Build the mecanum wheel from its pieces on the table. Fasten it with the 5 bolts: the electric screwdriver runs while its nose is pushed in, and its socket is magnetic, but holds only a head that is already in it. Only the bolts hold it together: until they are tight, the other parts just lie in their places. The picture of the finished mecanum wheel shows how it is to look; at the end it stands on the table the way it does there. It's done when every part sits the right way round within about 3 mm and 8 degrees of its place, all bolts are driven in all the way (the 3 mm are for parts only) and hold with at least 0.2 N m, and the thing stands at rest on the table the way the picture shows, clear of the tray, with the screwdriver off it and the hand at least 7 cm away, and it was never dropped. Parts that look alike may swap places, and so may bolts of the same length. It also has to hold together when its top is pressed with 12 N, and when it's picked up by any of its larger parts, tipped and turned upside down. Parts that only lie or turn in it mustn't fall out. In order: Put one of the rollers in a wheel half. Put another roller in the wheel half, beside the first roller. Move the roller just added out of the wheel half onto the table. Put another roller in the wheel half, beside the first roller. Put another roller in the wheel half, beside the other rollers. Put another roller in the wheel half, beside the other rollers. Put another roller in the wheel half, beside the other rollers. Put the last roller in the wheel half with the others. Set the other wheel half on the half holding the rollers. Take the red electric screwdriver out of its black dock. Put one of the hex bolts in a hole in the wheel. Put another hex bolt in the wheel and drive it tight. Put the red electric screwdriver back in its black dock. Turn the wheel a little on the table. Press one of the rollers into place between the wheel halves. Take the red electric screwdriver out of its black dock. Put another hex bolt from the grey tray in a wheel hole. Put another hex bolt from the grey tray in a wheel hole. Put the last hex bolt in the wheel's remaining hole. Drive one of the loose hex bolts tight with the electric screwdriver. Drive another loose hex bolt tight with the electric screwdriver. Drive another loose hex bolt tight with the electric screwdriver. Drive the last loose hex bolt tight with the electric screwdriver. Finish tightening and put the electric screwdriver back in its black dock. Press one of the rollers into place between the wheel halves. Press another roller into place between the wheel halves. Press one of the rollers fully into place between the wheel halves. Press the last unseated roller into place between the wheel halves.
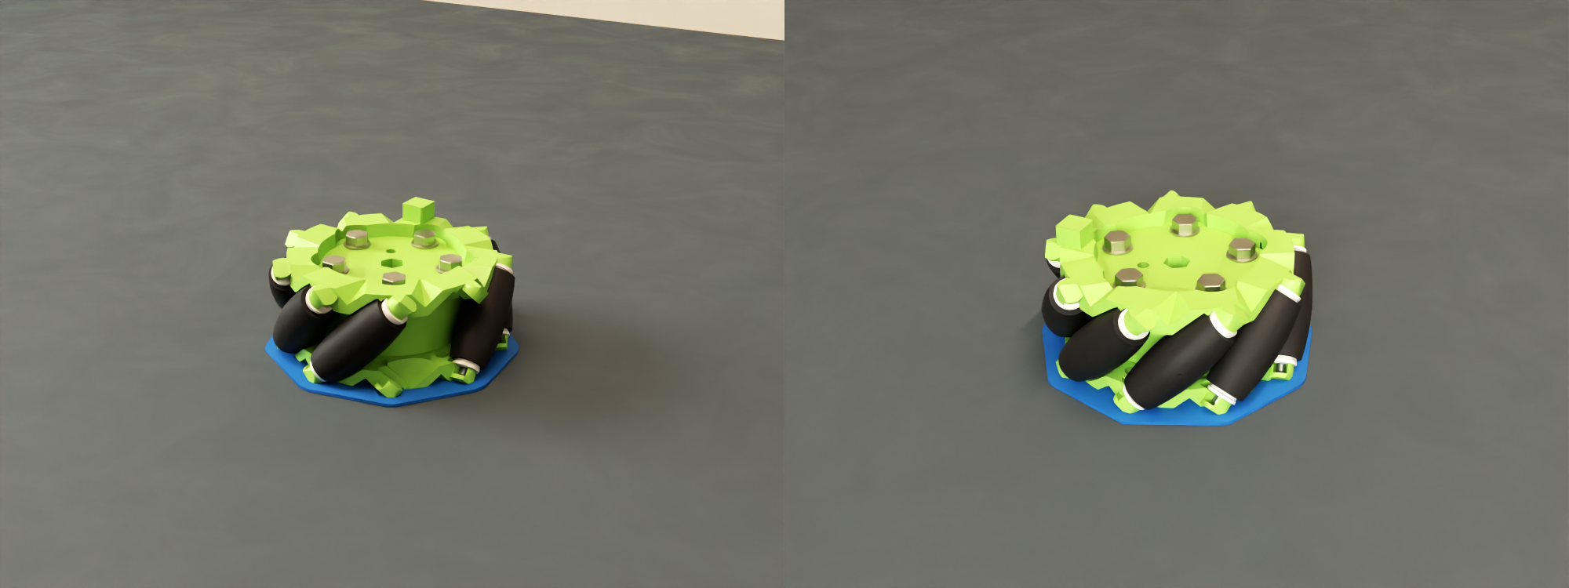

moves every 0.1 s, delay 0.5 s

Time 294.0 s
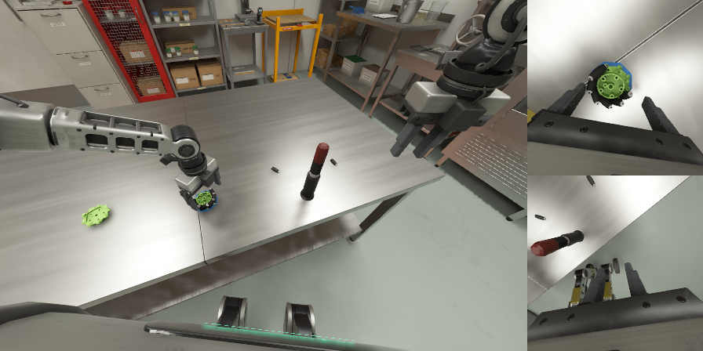C550 R574562318500600500600500492035e622518265 L455619330500600500548500588100e401530298 E505550

L511486494
L510490494
L507495495
L504498498
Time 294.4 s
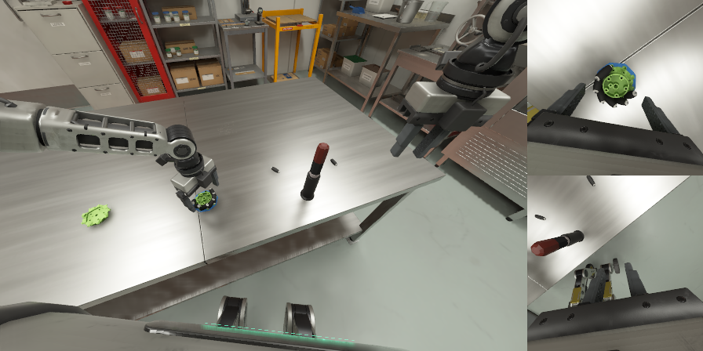C550 R574562318500600500600500492035e622518265 L455617328500600500548500588100e399529296 E505550

L501500500
hold
hold
hold
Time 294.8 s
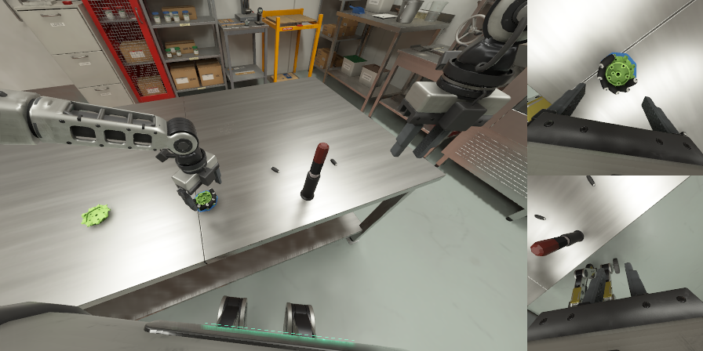C550 R574562318500600500600500492035e622518265 L459611325500600500548500588100e400526297 E505550

hold
hold
hold
hold
hold
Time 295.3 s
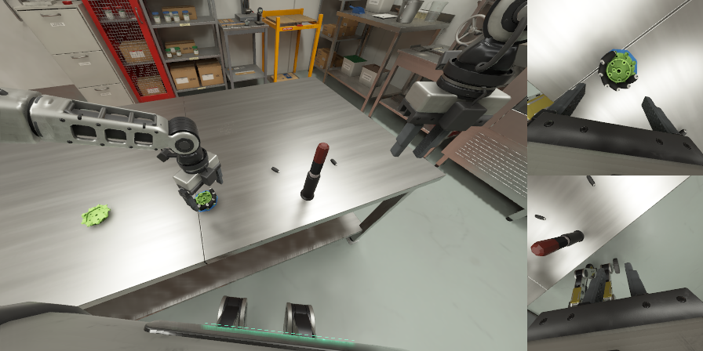C550 R574562318500600500600500492035e622518265 L459611325500600500548500588100e400526297 E505550

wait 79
R499500501 L499500499 B500500505
R496500503500499500500 L496500498500499500500 B500500514
R490500507500497500500 L490500496500498500500 B500500525
R486500510500496500500 L485500495500496500500 B500500535
R484500511500496500500 L483500493500495500500 B500500545
R484500511500495500500 L484500492500495500500 B500500554
R485500510500495500500 L485500493500496500500 B500500562
R486500509500496500500 L486500493500496500500 B500500568
R488499507501497500500 L488500494500497500500 B500500573
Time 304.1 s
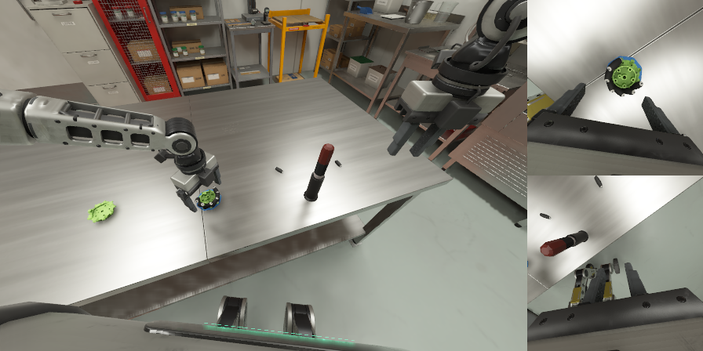C550 R571562320500600500600500495035e619517271 L457611324500600500546500589100e396526293 E505550

R490499506501497500500 L490500494500497500500 B500500577
R492500505500498500500 L492500495 B500500580
R494501503500499500500 L495501497500498500500 B500500581
R496500501500499500500 L497501498 B500500580
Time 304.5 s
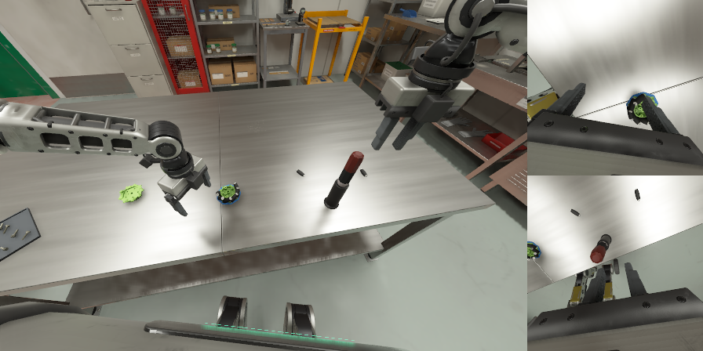C550 R565562324500600500600500502035e614517278 L450611321500600500540500592100e390526286 E505550

R499500500 L499500499 B500500578
R502500499 L502500501500501500500 B500500574
R505500498500501500500 L504500503 B500500569
R508500496500502500500 L507500504500502500500 B500500562
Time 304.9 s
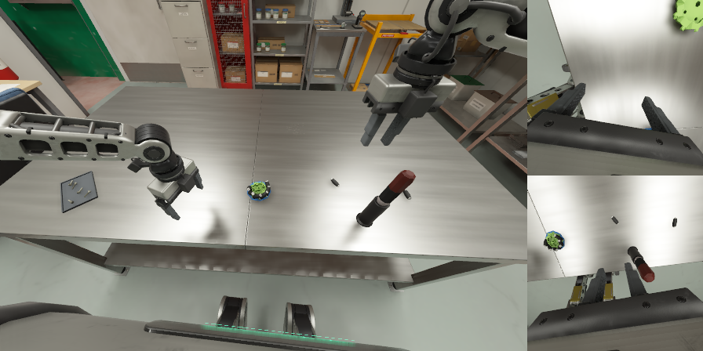C550 R561561327500600500600500505035e613516278 L446611319500600500536500593100e389526286 E505550

R509500494500503500500 L509499504500503500500 B500500555
R511500493500503500500 L511500505500503500500 B500500546
R513500492500504500500 L512500506500503500500 B500500537
R515500491500504500500 L514500507500504500500 B500500526
